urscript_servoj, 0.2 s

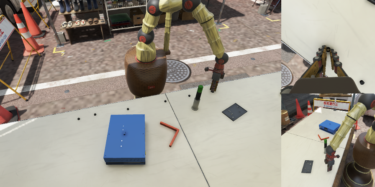R joints -52 19 48 80 -1 31 6, 384 448 27, 3 3 -100, 73 -68 1, 11. Torso joints 196. Base. Camera 1221 -277 961, -70 13 -70, 22 98 -4
servoj([-0.9039, 0.3265, 0.8362, 1.3987, -0.0144, 0.5386, 0.0991])
rq_move(235)
set_torso([0.196])
set_base([0.000, 0.000, 0.0000])

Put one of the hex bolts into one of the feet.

servoj([-0.9034, 0.3265, 0.8354, 1.3983, -0.0143, 0.5403, 0.0980])
rq_move(206)
